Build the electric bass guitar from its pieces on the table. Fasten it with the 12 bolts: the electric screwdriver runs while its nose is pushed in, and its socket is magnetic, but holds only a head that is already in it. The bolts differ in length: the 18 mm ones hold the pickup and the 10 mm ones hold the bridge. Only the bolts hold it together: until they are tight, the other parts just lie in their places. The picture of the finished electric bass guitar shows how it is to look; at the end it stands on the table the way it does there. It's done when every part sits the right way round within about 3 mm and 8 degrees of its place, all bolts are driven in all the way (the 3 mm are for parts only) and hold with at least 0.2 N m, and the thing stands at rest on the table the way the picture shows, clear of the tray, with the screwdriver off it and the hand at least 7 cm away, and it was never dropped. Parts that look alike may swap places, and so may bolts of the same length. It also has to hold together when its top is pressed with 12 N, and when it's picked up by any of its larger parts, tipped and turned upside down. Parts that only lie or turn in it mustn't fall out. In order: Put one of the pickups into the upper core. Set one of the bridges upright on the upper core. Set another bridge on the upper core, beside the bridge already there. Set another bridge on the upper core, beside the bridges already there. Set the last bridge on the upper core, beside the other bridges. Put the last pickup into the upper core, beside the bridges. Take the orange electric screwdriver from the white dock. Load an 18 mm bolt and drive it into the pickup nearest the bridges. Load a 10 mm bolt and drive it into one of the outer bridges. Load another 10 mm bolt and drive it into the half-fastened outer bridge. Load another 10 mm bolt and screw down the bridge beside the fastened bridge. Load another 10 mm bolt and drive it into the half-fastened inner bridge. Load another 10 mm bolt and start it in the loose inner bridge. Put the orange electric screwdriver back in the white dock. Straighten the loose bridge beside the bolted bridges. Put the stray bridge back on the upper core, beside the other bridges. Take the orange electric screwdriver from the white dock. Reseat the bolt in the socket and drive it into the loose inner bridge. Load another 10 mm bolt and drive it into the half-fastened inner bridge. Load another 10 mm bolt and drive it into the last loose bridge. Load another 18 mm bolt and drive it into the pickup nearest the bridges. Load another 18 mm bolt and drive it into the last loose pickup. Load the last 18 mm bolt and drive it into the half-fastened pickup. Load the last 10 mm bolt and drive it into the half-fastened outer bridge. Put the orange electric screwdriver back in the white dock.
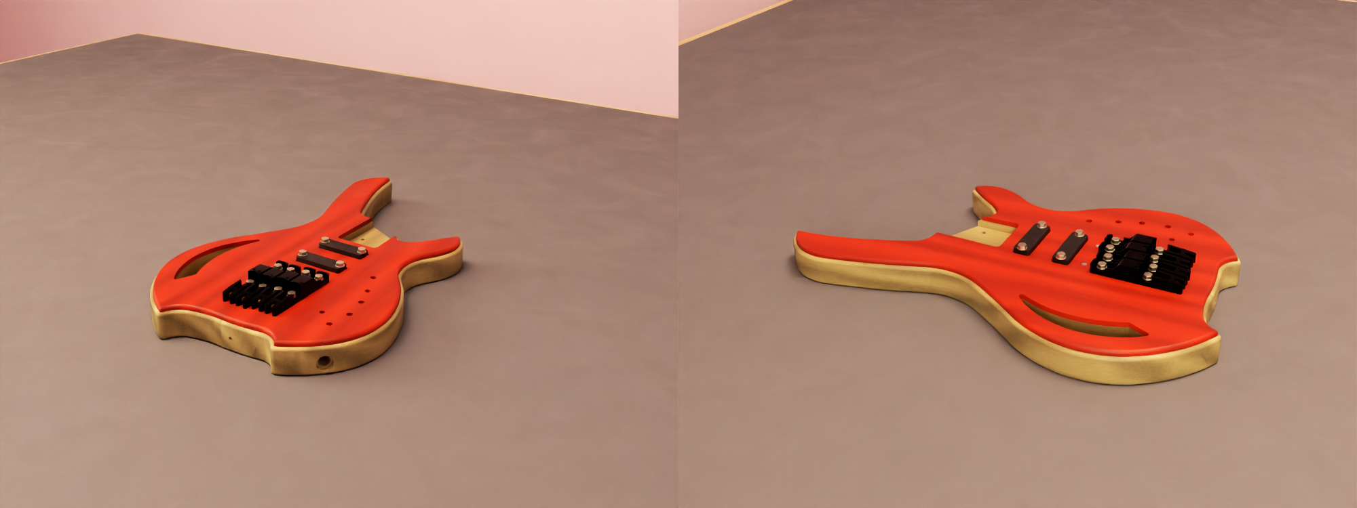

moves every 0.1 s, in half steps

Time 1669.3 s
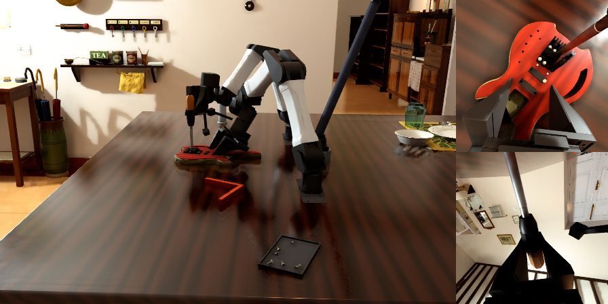C517 R468591647470494405595501469027 L490626642455588486472501596072

hold
hold
hold
hold
R504498501501496506500
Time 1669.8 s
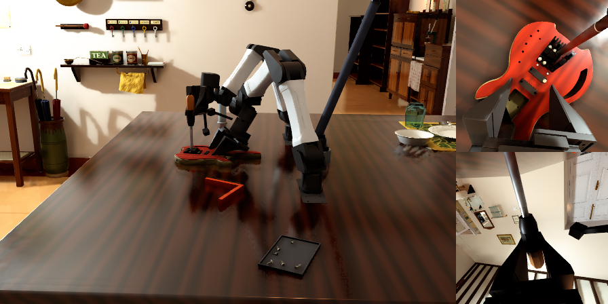C517 R468591647470494405595501470027 L490626642455588486472501596072

R501490498498498506500
R499486497498500506500
hold
R501488498
R501492498500498507500
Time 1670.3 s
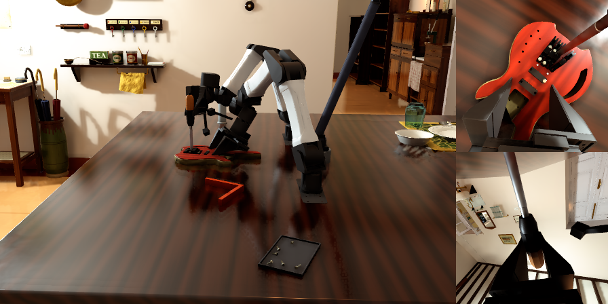C517 R467590647468494405595500468027 L490626642455588486472501596072

hold
R503496499
R503496499501496506500
R504496501501496506500
hold
